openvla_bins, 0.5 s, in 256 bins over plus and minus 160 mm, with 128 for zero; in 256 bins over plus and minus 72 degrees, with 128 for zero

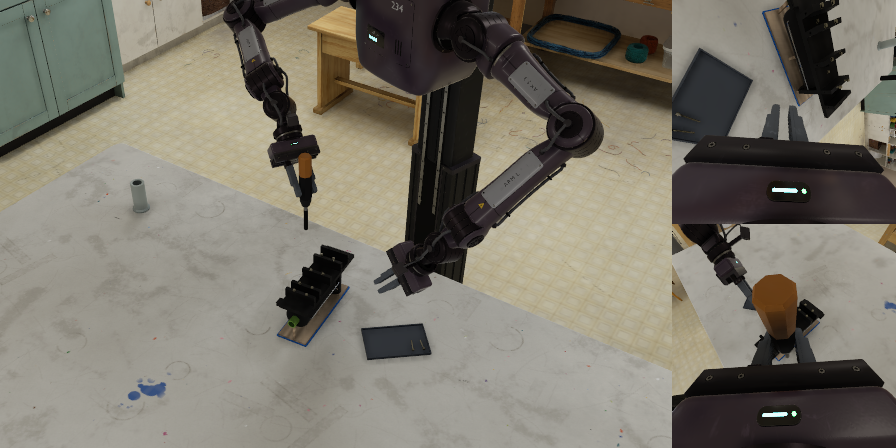R -70 -80 1837, 30 94 -16, -92 24 -33, 28. L 106 139 1816, -59 43 68, -40 -89 22, 12. Base. Camera 1332, 1 -79 -61

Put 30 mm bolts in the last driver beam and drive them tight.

157 162 109 128 128 128 1 161 160 113 135 116 59 28 128 128 128
